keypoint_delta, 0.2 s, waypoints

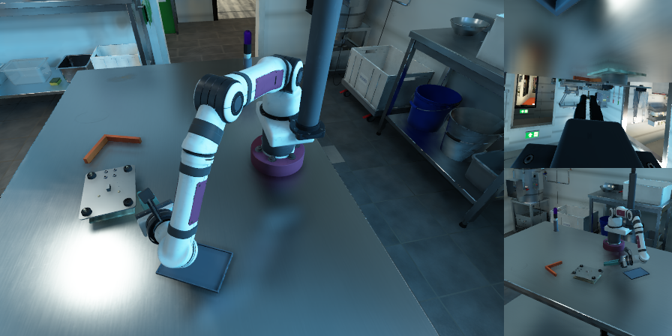R -267 518 457, -55 27 79, -82 0 -57, 6. Camera 588, 0 68 73, 100 0 0

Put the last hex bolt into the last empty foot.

R498503502493494498503494505
